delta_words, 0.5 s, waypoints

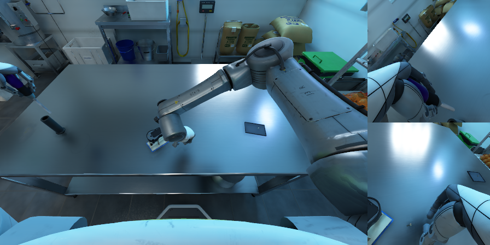R -18 591 331, -24 97 -6, 72 23 65, 4, tips 17 36 122, 19 65 124, 7 47 80, -11 44 71. L -668 375 454, -7 100 -5, -40 -7 -91, 20, tips 16 -33 133, 27 -70 135, 7 -68 134, -12 -46 60. Base. Head 0 52. Camera 652, 0 79 61, 100 0 0

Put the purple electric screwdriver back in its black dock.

R left 12 down 8 away 4 tipaway 7 ccw 19 tipright 7 open 1t500499500i499500500m500500499r500500500 L left 42 down 6 near 12 tipaway 1 ccw 4 tipleft 1 close 15t497464484i496519493m499516491r500500500 B500500500
